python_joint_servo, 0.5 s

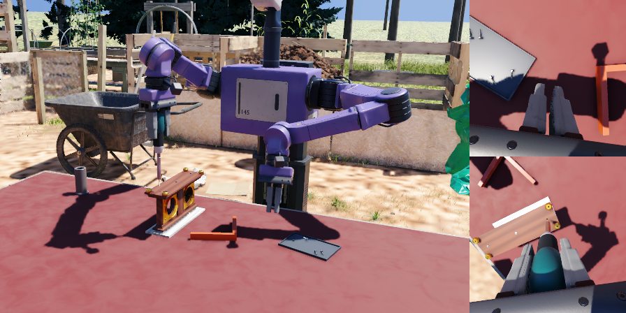R joints 118 10 61 52 90 110 -79, 619 -94 302, 0 0 -100, 98 -18 0, 35. L joints 97 55 67 123 -93 -85 -68, 477 200 86, 33 8 -94, 23 -97 0, 11. Torso joints 714. Base. Camera 1642 650 593, -86 -43 -27, -45 89 2
right.servo_j([2.057, 0.167, 1.071, 0.910, 1.576, 1.915, -1.386])
right.gripper.move(0.035)
left.servo_j([1.689, 0.961, 1.173, 2.140, -1.619, -1.480, -1.192])
left.gripper.move(0.011)
torso.move(0.714)
base.move(0.000, 0.000, 0.000)

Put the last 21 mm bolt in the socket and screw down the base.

right.servo_j([2.051, 0.176, 1.075, 0.928, 1.576, 1.899, -1.370])
right.gripper.move(0.025)
left.servo_j([1.637, 0.993, 1.219, 1.867, -1.121, -1.554, -1.589])
torso.move(0.720)
